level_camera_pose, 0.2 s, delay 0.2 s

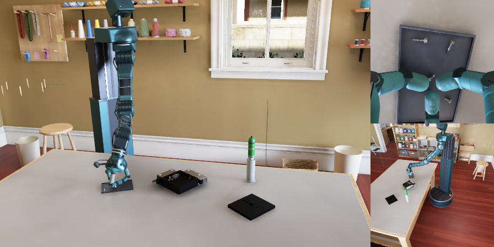R -352 772 1486, -16 98 13, 17 -10 98, 12, tips 0 -14 136, 13 7 136, -13 7 136. Base. Camera 1548, -1 30 95, 100 3 0
R412693622484598513517490598012t500500500i500500500m500500500 B500500500

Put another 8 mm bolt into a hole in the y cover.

R412696621484598513517490598003t500503498i495498497m504498497
